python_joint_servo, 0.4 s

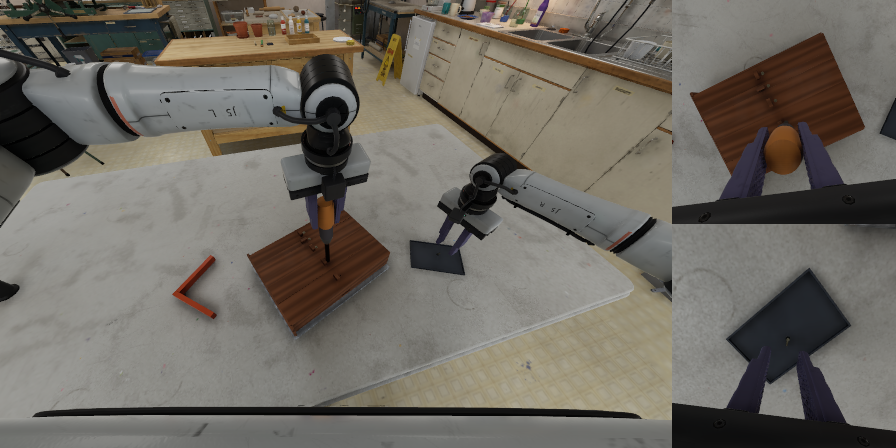R joints 62 48 -72 84 -111 85 -88, 514 -317 48, 3 -4 -100, 84 54 0, 34. L joints 99 15 -93 97 -91 90 -79, 458 24 224, 16 6 -99, 35 -94 0, 37. Torso joints 373. Base. Head 0 50. Camera 146 0 577, 64 0 -77, 0 -100 0
right.servo_j([1.080, 0.831, -1.250, 1.464, -1.940, 1.486, -1.539])
right.gripper.move(0.034)
left.servo_j([1.727, 0.262, -1.623, 1.684, -1.592, 1.578, -1.372])
left.gripper.move(0.037)
torso.move(0.373)
base.move(0.000, 0.000, 0.000)
head.move(0.002, 0.872)

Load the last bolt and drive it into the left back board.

right.servo_j([1.057, 0.813, -1.256, 1.436, -1.958, 1.457, -1.504])
right.gripper.move(0.008)
left.servo_j([1.719, 0.264, -1.629, 1.688, -1.601, 1.568, -1.371])
left.gripper.move(0.027)
